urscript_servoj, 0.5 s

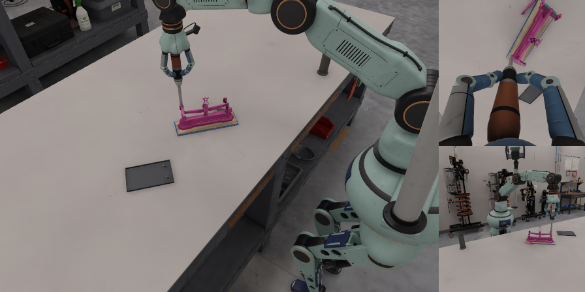R joints -12 49 43 -3 78 -129, 645 135 226, 2 -1 -100, -78 62 -2, 23, tips 0 -25 144, 14 7 142, -15 7 143. Torso joints 253. Base. Camera -11 782 836, 41 -55 -73, -80 -60 -1
servoj([-0.2122, 0.8586, 0.7424, -0.0506, 1.3689, -2.2536])
rq_move(215)
set_thumb([0.000, -0.025, 0.144])
set_index([0.014, 0.007, 0.142])
set_middle([-0.015, 0.007, 0.143])
set_torso([0.253])
set_base([0.000, 0.000, 0.0000])

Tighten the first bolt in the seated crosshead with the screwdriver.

servoj([-0.2121, 0.8547, 0.7456, -0.0495, 1.3681, -2.2536])
rq_move(242)
set_thumb([0.000, 0.004, 0.128])
set_index([-0.005, -0.008, 0.127])
set_middle([0.003, -0.012, 0.127])
